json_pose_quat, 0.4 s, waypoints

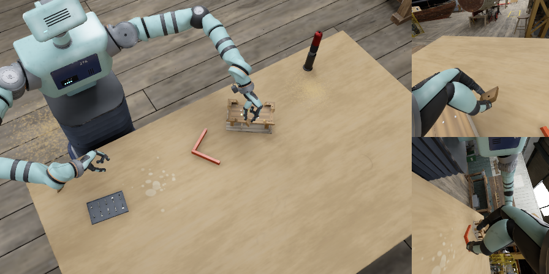R 471 -71 176, 25 54 -81, -62 73 29, 17, tips 13 18 105, 13 60 106, 6 37 62. L 590 504 178, 27 -48 -83, -72 -68 16, 5, tips 13 -27 104, 13 -51 106, 6 -38 53. Base. Camera 1246 -109 1492, -44 27 -86, 53 85 0
{"right": {"position": [0.471, -0.071, 0.176], "rotation": [0.211, -0.290, 0.905, 0.228], "gripper": 0.017, "thumb": [0.013, 0.018, 0.105], "index": [0.013, 0.060, 0.106], "middle": [0.006, 0.037, 0.062]}, "left": {"position": [0.590, 0.504, 0.178], "rotation": [0.182, 0.888, -0.358, 0.225], "gripper": 0.005, "thumb": [0.013, -0.027, 0.104], "index": [0.013, -0.051, 0.106], "middle": [0.006, -0.038, 0.053]}, "base": [0.000, 0.000, 0.000]}

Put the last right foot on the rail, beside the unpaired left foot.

{"right": {"position": [0.435, -0.135, 0.156], "rotation": [0.145, -0.485, 0.850, 0.150], "gripper": 0.018, "index": [0.013, 0.061, 0.106], "middle": [0.006, 0.037, 0.061]}, "left": {"position": [0.591, 0.637, 0.140], "rotation": [0.091, 0.920, -0.322, 0.207], "gripper": 0.000, "thumb": [0.013, -0.039, 0.101], "index": [0.015, -0.039, 0.102], "middle": [0.006, -0.038, 0.052]}}
